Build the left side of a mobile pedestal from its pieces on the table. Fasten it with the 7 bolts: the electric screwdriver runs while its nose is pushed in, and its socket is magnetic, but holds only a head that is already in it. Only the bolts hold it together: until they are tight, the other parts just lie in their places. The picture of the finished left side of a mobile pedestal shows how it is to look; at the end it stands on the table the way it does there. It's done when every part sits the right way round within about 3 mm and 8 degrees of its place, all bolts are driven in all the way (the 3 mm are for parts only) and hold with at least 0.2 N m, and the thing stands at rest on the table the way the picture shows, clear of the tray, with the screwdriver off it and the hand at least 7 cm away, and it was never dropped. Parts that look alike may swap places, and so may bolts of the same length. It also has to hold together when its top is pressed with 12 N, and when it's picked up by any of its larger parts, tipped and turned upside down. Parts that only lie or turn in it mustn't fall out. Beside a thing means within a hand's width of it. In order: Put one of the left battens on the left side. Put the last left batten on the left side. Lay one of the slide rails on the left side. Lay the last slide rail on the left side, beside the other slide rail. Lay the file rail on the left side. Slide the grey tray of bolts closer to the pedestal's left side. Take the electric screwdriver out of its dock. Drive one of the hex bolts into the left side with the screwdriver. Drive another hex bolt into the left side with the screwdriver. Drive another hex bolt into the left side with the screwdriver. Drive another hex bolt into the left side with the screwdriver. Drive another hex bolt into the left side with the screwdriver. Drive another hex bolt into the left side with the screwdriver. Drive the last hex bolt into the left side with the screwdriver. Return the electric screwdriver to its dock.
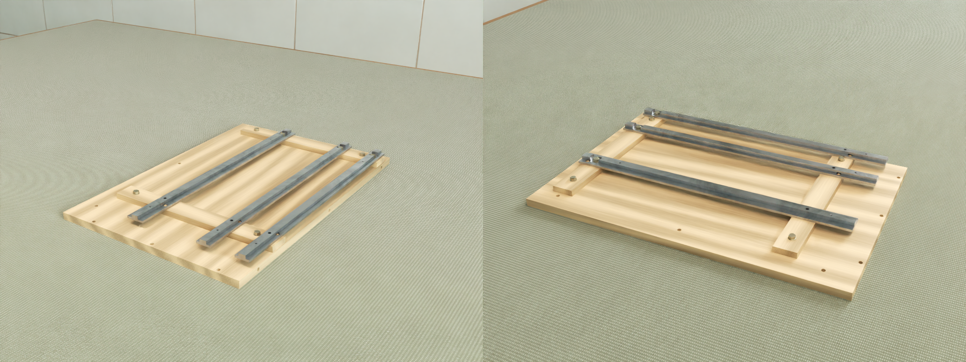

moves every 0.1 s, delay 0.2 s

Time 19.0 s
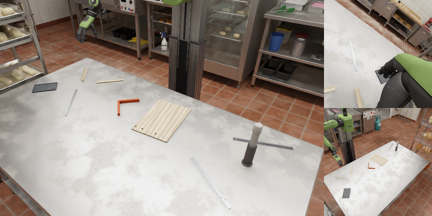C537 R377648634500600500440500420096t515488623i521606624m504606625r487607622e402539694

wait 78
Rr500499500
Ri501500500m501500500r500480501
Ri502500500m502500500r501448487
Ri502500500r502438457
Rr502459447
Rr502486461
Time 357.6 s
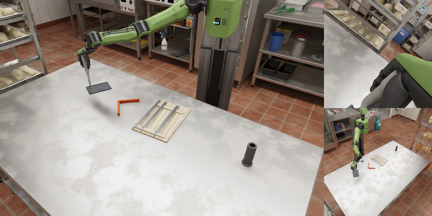C537 R377672584494600507419491557021t516517624i524553626m505554625r490543556e466624604

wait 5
Rt500519497
hold
hold
Rt500520496
hold
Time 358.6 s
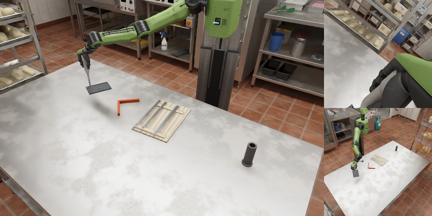C537 R377672584494600507419491557020t516517624i525552626m505554625r490543556e466624604

hold
Ri497490495
hold
hold
Ri496490496m500490495
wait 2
R500500499500499500500t500519496i497489495
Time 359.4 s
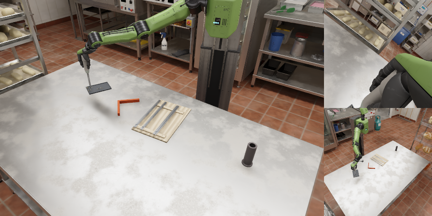C537 R377672584494600507419491557021t515517624i524553626m505554625r490543556e466624604

R501505495500497500500
R501510491500495500500
R501511492500495500500
R500509496500496500500
R500506499
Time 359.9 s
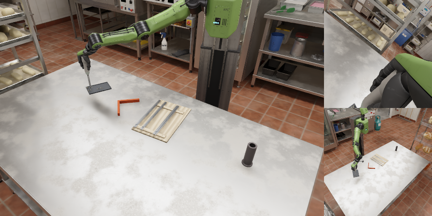C537 R378675582493600506416491553021t515517624i524553625m505554625r490543556e467625603

R502503500
R504501499500501500500
R505501499500502500500
R507501499500503500500
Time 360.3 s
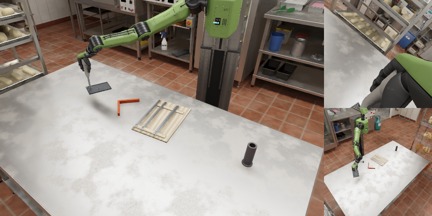C537 R378677581493600506415491551021t515518624i524553625m505554625r490543556e468626603

R508500498500504500500t500519496
R508500498499504499500
R506500499500503499500
R505500499500502500500
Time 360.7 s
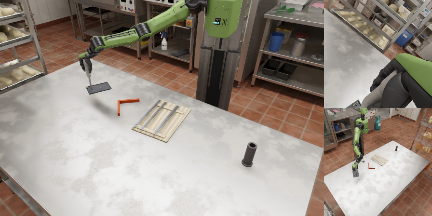C537 R381677581493600507417490555021t515518624i524553625m505554625r490543556e468628604

R504500499500502500500t499519496
R503498500i497488495
R501495500500501499500
R499492502500502500500
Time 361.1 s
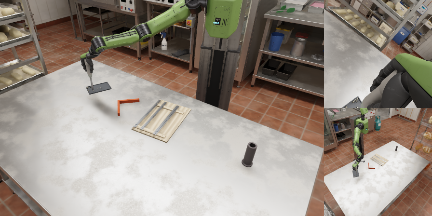C537 R382677581493600507419491558021t515518624i524553625m505554625r490543556e468628605

R498489504500503500500
R498488506500503500500
R497488507500503500500
R498492505500503500500
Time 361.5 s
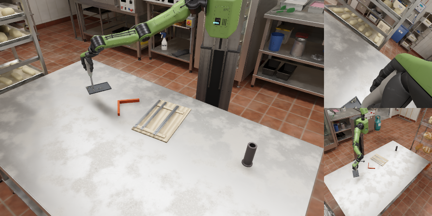C537 R382674582494600507421491561021t515517624i524552625m505554625r490543556e468627605

hold
R501499500
hold
hold
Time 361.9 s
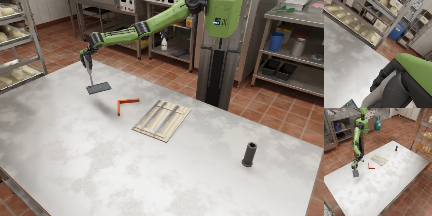C537 R381672583494600507423491563021t515517624i524552625m505554625r490543556e467626605

hold
Rt500519496
hold
hold
hold
hold
hold
hold
hold
hold
hold
Rt501520496
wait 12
R499501497500497500500
R498504492500494500500
R498507489500492500500
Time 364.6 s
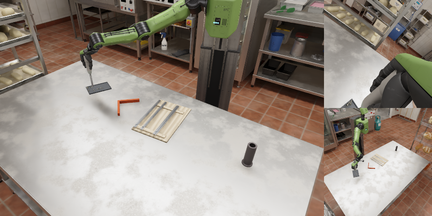C537 R381672583494600507422491562021t515517624i524552625m505554625r490543556e467626605

R497508489500491500500
R498508492500493500500i497488495
R500508496
R502505499
